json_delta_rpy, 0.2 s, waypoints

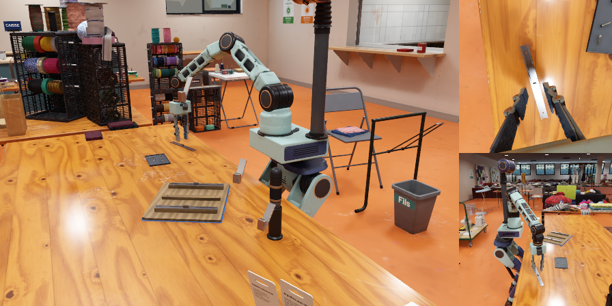R 270 -531 57, 0 1 -100, 96 27 0, 38. Base. Camera 881 1400 620, -39 -86 -31, -91 42 -2

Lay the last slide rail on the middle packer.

{"arm": {"position": {"x": -0.3, "y": -0.6, "z": -3.5}, "rotation": {"roll": -0.3, "pitch": 0.0, "yaw": 0.0}}, "base": {"forward": 0.0, "left": -0.3, "turn_left": 0.0}}
